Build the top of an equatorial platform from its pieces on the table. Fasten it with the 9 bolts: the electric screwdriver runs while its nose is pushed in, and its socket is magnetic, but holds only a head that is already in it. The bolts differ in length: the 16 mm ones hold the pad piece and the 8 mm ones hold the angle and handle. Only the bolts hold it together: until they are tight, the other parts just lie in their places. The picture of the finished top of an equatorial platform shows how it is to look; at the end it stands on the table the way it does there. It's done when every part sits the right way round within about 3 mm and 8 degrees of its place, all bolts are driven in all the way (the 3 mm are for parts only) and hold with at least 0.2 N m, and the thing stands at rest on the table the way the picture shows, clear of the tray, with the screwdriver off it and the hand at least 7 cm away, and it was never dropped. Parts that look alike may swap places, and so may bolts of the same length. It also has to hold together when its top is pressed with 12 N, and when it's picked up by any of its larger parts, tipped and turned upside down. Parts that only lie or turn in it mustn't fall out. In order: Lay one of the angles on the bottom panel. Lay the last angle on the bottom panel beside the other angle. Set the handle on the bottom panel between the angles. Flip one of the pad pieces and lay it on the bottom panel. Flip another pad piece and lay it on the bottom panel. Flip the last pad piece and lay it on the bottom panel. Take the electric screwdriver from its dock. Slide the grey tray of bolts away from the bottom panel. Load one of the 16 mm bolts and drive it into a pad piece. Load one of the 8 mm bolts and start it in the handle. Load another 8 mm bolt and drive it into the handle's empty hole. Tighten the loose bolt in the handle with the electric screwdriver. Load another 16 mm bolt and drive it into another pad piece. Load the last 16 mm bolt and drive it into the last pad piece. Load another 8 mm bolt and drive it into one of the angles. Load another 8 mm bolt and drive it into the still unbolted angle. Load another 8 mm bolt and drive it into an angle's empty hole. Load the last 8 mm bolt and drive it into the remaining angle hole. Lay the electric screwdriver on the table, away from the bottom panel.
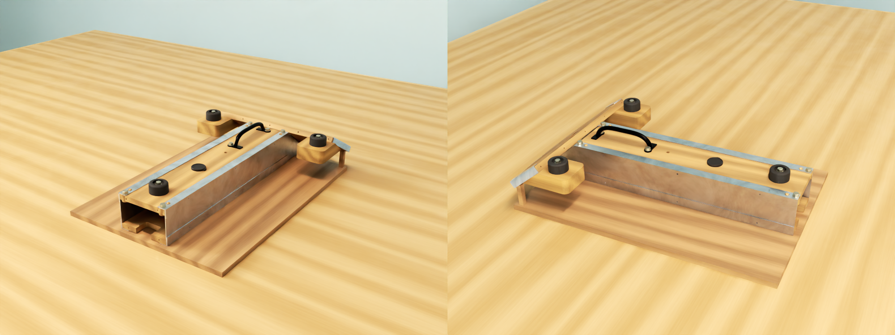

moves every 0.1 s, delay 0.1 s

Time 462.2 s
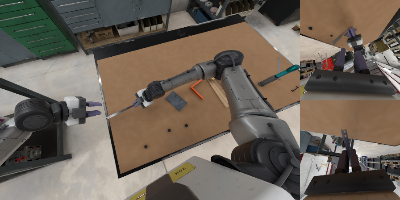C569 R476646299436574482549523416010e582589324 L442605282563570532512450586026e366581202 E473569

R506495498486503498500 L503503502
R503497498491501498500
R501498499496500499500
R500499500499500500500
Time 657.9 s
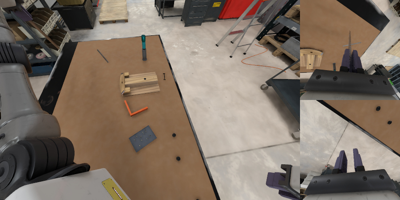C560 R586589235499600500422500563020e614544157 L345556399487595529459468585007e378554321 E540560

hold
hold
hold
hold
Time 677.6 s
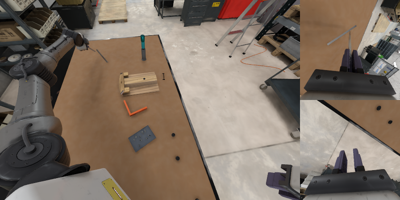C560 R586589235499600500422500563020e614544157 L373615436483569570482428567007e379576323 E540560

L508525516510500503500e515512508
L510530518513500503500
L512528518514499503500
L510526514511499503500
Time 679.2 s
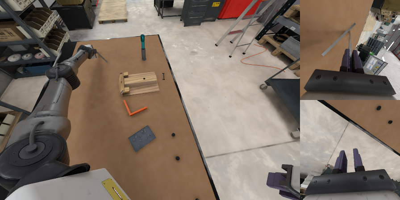C560 R586589235499600500422500563020e614544157 L374634445477555580484417553007e396588331 E540560

L489493496495499498500
L488492495495498498500
L487491493494498498500
L486491492493498498500
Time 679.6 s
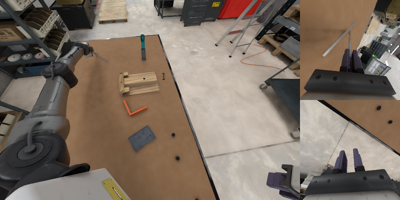C560 R586589235499600500422500563020e614544157 L369631443477562575480421559007e395586331 E540560

L485490490493498498500
L484489488492497497500
L483488486491497496500
L484488485491497496500
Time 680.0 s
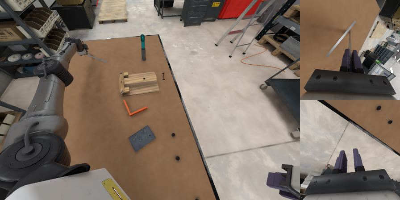C560 R586589235499600500422500563020e614544157 L362626438477571566475430567007e391582330 E540560

L484488482490497496500
L485487480489497496500
L488487478488497496500
L493489477490498496500
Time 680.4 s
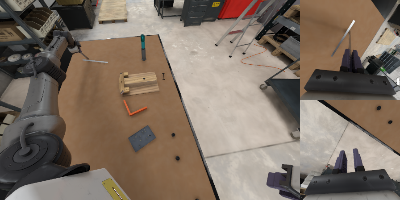C560 R586589235499600500422500563020e614544157 L356620430479582553468443575007e387577328 E540560

L497493475493498497500
L501497473495499498500
L505499471497499499500
L508500472
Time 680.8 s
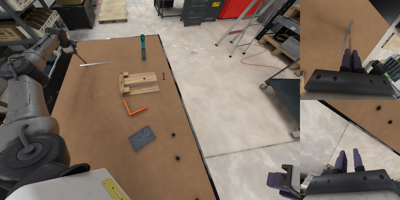C560 R586589235499600500422499563020e614544157 L355617419481588544464452580007e374573320 E540560

L509500474
L510500475500500499500
L511501476
L512502476
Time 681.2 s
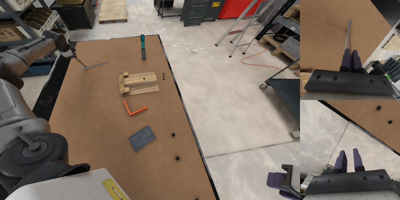C560 R586589235499600500422500563020e614544157 L359617407481588544463452579007e363564309 E540560

L514502476
L516501476
L517500477500501500500e490491485
L518500479499502500500
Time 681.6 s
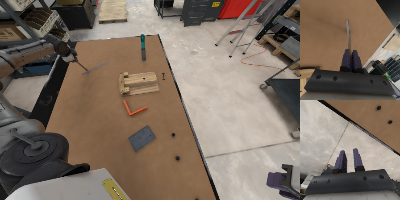C560 R586589235499600500422500563020e614544157 L365617397481588544463452579007e357557301 E540560

L520500481499502499500
L520501481500502499500
L521500481500503500500
L521500483500503500500
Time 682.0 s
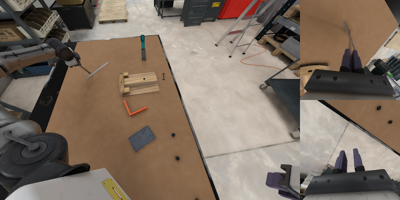C560 R586589235499600500422500563020e614544157 L374618388483588545465452580007e354555296 E540560

L521500485500503500500
L520501487499503499500
L520501488499503499500
L519500490500503500500
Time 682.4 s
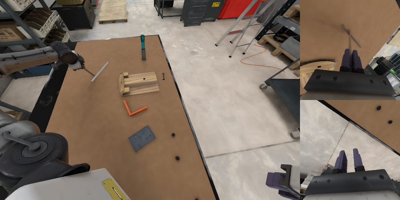C560 R586589235499600500422500563020e614544157 L383618382485588545469452582007e353553293 E540560

L518500493500503500500
L517500495500503500500
L517500496500503500500
L516500496500503500500
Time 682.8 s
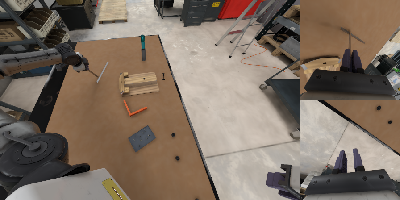C560 R586589235499600500422500563020e614544157 L391618379487588546473452583007e353553294 E540560

L515500496500503500500
L514500497500502500500
L513501499500502499500
L512501500499503499500
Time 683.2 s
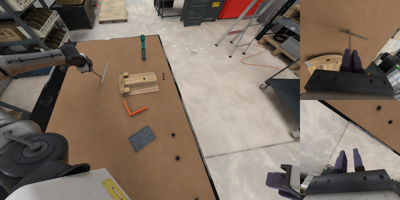C560 R586589235499600500422500563020e614544157 L397618377488588547476452584007e354553295 E540560

L511500500
L508500500500501500500
L505500500501501500500
L500498500500501500500
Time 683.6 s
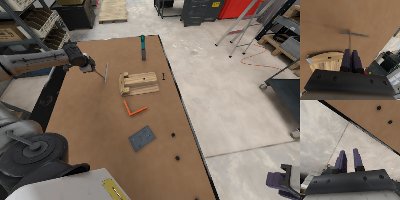C560 R586589235499600500422500563020e614544157 L401618377490588547478452585007e355555297 E540560

L496496500
L494490500
L494483501
L494480501502500501500e496498493
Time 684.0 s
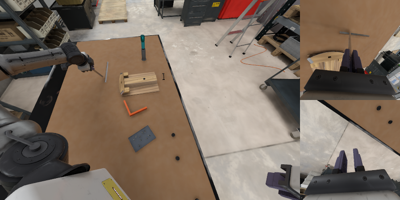C560 R586589235499600500422500563020e614544157 L400615377490588546479453585007e354554296 E540560

L495482501504500501500
L491491501509501502500
L484504502516502504500
L482512502518502504500
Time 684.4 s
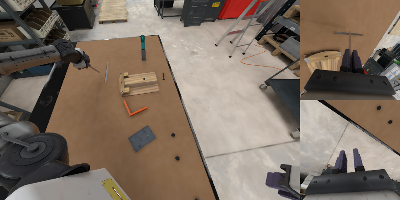C560 R586589235499600500422500563020e614544157 L396609378488582556481443580007e352552292 E540560

L486513501514501503500
L492509500509501502500
L496504500
hold
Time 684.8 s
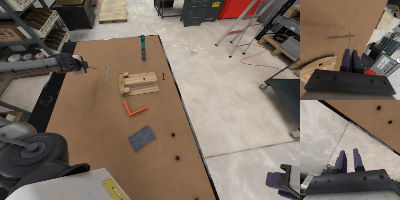C560 R586589235499600500422500563020e614544157 L391614378487570570485429568007e350550288 E540560

hold
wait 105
L500500501
L502499506499500500500
L505499513497500499500
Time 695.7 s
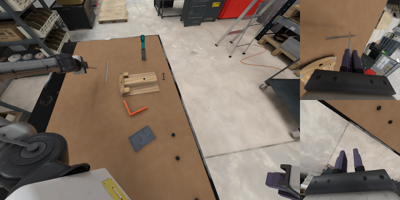C560 R586589235499600500422500563020e614544157 L390614378486570570485429569007e350550287 E540560

L509498523495501499500
L512496532493501499500
L515495537491501499500
L517494538490501498500
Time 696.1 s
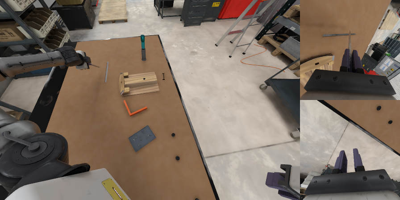C560 R586589235499600500422500563020e614544157 L394613388488575565485434574007e354554296 E540560

L517495538491501498500
L516496538492501499500
L514499533493501499500
L511503526494500499500
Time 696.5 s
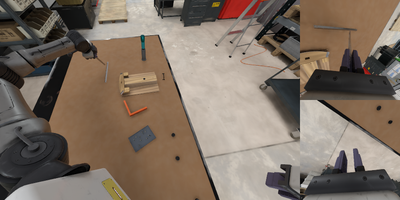C560 R586589235499600500422500563020e614544157 L401611405491584553485446583007e365566311 E540560

L506507516496500499500
L502510507
L499512501
L498513499
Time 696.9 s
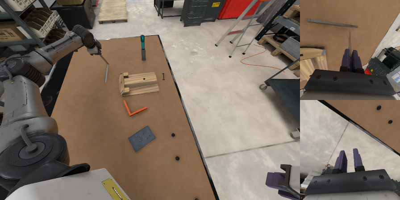C560 R586589235499600500422500563020e614544157 L404614413493588547484452587007e372572318 E540560

L496509499
L494504499500499500500
L491501500500498500500
L490500500500498500500
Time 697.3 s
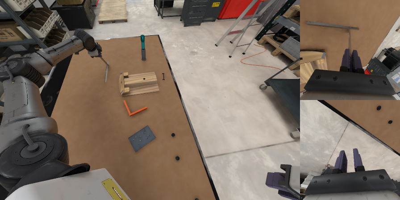C560 R586589235499600500422500563020e614544157 L403618412493588547484452586007e372572318 E540560

L489500500500498500500
L488500499500498501500
L486500497500498501500
L485500495500497500500
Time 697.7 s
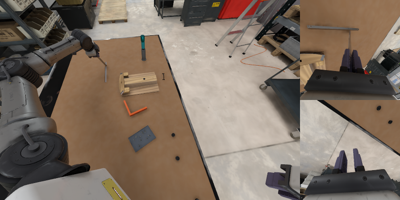C560 R586589235499600500422500563020e614544157 L398618412491588547481452586007e370571316 E540560

L484500494500497500500
L483500493500497500500
L482501492500496500500
L480501490499496500500
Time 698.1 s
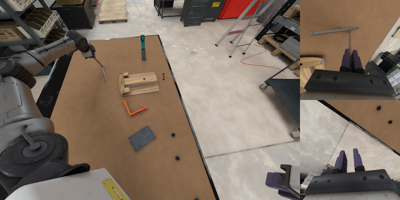C560 R586589235499600500422500563020e614544157 L391618410489588547478452585007e367568313 E540560

L478500487499496500500
L477499485500495500500
L477499482500495500500e486488483
L477499479500495500500
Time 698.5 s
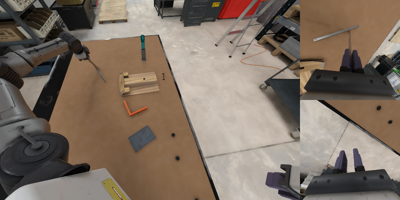C560 R586589235499600500422500563020e614544157 L382618404486588546472452583007e362563308 E540560

L477499476500495500500
L478499474499495500500
L481500472499495500500
L485500471500496500500
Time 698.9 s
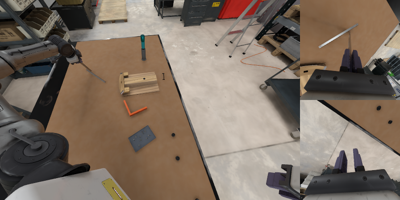C560 R586589235499600500422499563020e614544157 L372617394482588544466452581007e356556299 E540560

L487500471500496500500
L489500472500496500500e491488479
L491500472499496500500
L494500471499496500500
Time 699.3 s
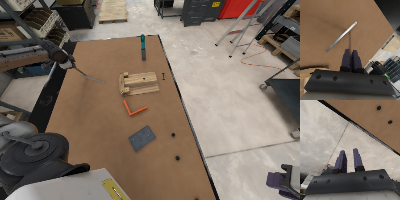C560 R586589235499600500422500563020e614544157 L366617381479588544461452578007e352549289 E540560

L497501470500497500500
L499502469500497500500
L500499469497497499500
L500496471494497497500
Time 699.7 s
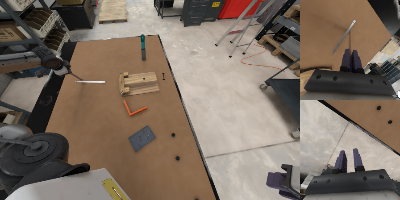C560 R586589235499600500422500563020e614544157 L364617368477587543457451576007e349542280 E540560

L501494472491497495500
L504493473488497493500
L508493474487498492500e498496489
L511494476488499492500
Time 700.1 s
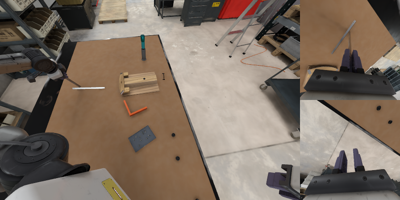C560 R586589235499600500422499563020e614544157 L365614356481593532450463579007e348537272 E540560

L514497478491500495500
L515499481495501497500
L515500484
L514501486
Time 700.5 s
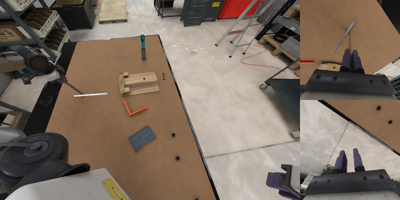C560 R586589235499600500422500563020e614544157 L371612346488597520448477582007e348536268 E540560

L513501488499501499500
L512502489
L512502490499502499500
L512502490
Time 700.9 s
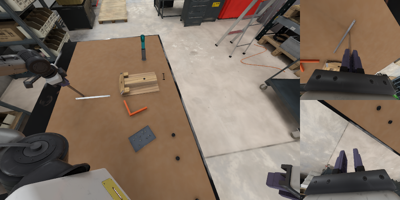C560 R586589235499600500422500563020e614544157 L376612341488597520449477583007e348534266 E540560

L512502490498501499500
L511502491498501498500
L511502493498502498500
L511502494
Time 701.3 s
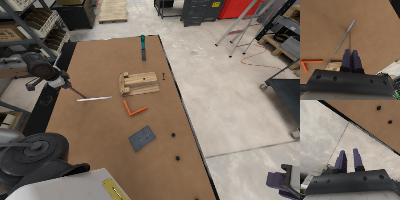C560 R586589235499600500422500563020e614544157 L381612337488597521451476584007e348533265 E540560

L509502495
L506501496498501498500
L501500499
L497498501e498504497
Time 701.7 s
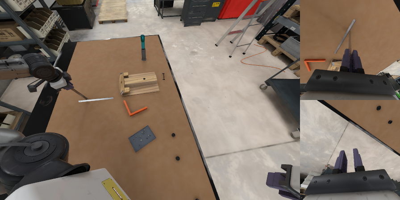C560 R586589235499600500422500563020e614544157 L384612335489597520452477585007e348532265 E540560

L495493502
L493486503
L494480502
L495478501501501500500
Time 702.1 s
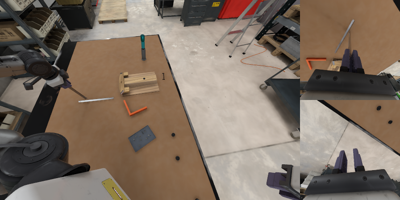C560 R586589235499600500422500563020e614544157 L382609336490598519452479585007e348532264 E540560

L486482500501502500500
L475487499500504500500
L464492499500506500500
L458496499500507500500
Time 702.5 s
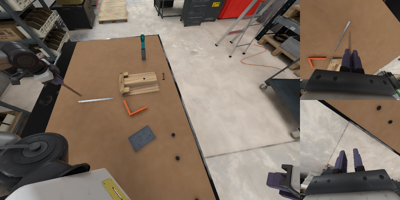C560 R586589235499600500422500563020e614544157 L376601336491598520455478587007e348530257 E540560

L464498499500505500500
L476499499500503501500
L488499499500502501500
hold
